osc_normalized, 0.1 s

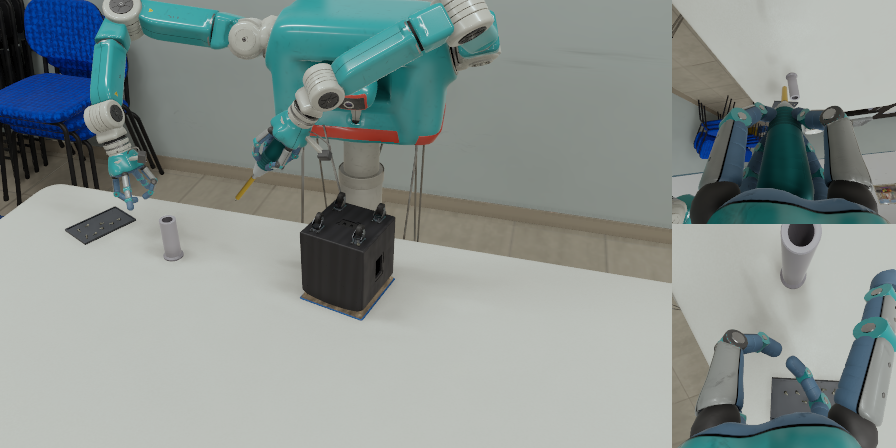R 335 -484 864, 17 34 -92, 33 -90 -28, 11, tips 0 -12 111, 96 0 109, 0 12 111, -96 0 109. L 404 -131 1046, -6 -59 -81, 86 38 -34, 26, tips 0 20 122, 20 0 122, 0 -20 122, -21 0 122. Base. Camera 1589 264 1693, -82 -17 -55, -20 98 -1

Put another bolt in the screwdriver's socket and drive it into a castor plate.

[-0.020, -0.117, -0.053, -0.052, 0.080, -0.164, 0.82, 0.000, 0.000, 0.000, 0.000, 0.000, 0.000, 0.000, 0.000, 0.000, 0.000, 0.000, 0.000, 0.060, 0.076, 0.054, 0.115, -0.026, -0.018, 0.82, 0.000, 0.000, 0.000, 0.000, 0.000, 0.000, 0.000, 0.000, 0.000, 0.000, 0.000, 0.000, 0.000, 0.000, 0.000]
